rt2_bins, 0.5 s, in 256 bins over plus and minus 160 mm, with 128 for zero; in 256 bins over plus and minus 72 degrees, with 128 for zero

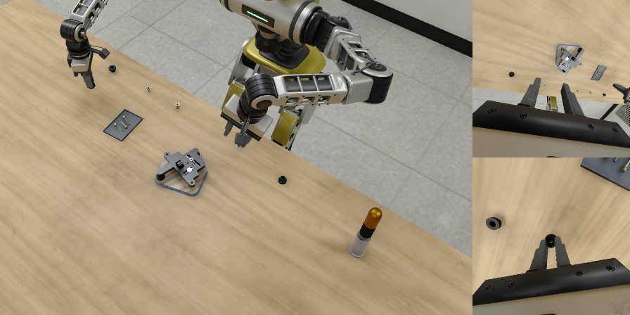R 449 -441 56, 1 4 -100, 77 64 3, 16. L 484 204 285, 0 -29 -96, 14 -95 28, 41. Base. Camera 1108 647 1228, -49 -34 -80, -60 80 2

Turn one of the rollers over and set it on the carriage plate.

0 110 206 153 163 128 128 234 84 77 94 77 145 143 160 128 128 128
